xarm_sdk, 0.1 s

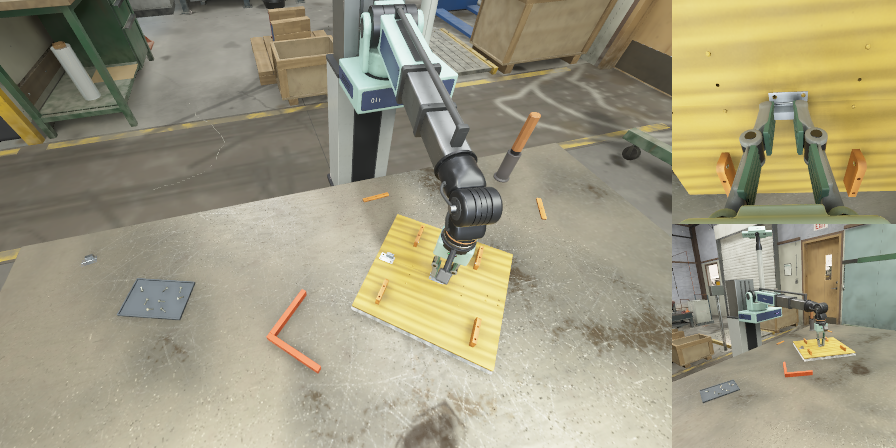R 737 -104 37, 1 0 -100, -67 -74 -1, 17. Base. Camera 1029 -439 670, -61 16 -77, 26 96 -1
arm.set_servo_cartesian([737.1, -104.5, 36.7, -179.7, -0.5, -42.3])
arm.set_gripper_position(151)
base.move(0.0, 0.0, 0.0)

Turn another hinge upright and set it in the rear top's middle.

arm.set_servo_cartesian([737.1, -104.6, 36.7, -179.7, -0.5, -42.3])
arm.set_gripper_position(277)
